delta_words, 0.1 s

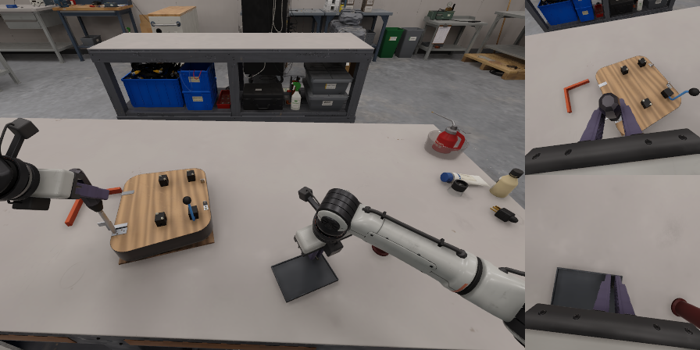R 142 576 340, 2 97 24, 93 -10 36, 9. L -395 391 383, 2 80 61, 100 0 -4, 31. Base. Camera 595, 0 65 76, 100 0 0

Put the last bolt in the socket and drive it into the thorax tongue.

R right 1 down 1 away 1 tipnear 2 tipleft 3 open 1 L left 1 down 4 tipaway 0 close 10 B500500500
